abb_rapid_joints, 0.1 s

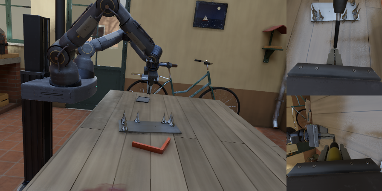R joints -1 43 5 92 30 47 -26, 514 -22 217, 0 70 -71, 16 -70 -69, 35. L joints 24 54 30 93 -10 39 93, 512 84 124, 0 -61 -79, -100 -1 0, 2. Torso joints 549. Base. Camera 482 -1251 415, 0 97 -23, 100 2 9
T_ROB_R: MoveAbsJ [-0.7,43.1,5.0,91.8,29.5,46.9,-25.7], vmax, fine, tool0;
T_ROB_R: g_MoveTo 34.5;
T_ROB_L: MoveAbsJ [24.2,54.1,30.1,92.6,-10.3,38.9,93.1], vmax, fine, tool0;
T_ROB_L: g_MoveTo 1.7;
Set_torso [549.1];
Set_base [0.0,0.0,0.0];

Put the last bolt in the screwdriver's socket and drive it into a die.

T_ROB_R: MoveAbsJ [-1.1,44.1,5.3,91.6,29.7,46.0,-25.7], vmax, fine, tool0;
T_ROB_R: g_MoveTo 0.3;
T_ROB_L: g_MoveTo 0.0;
